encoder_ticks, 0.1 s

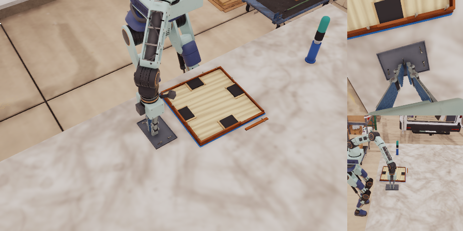R joints 29 59 -15 78 19 45 40, 494 -365 23, 0 0 -100, 100 -1 0, 12. Torso joints 355. Base. Camera 1214 -738 1099, -53 34 -78, 56 83 -1
2377,2718,1877,2940,2259,2559,2506,12,355,0,0,2048

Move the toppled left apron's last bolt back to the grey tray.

2376,2713,1875,2942,2258,2563,2506,19,355,0,0,2048
